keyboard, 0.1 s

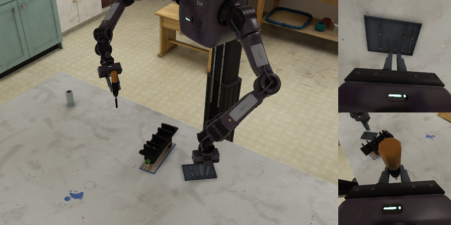R -249 1091 1612, 31 65 -70, -91 0 -41, 28. L 172 1290 1248, 0 100 0, 99 0 16, 12. Base. Camera 1332, 1 61 79, 100 -1 0

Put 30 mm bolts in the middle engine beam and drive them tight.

R> a9 w14 x27
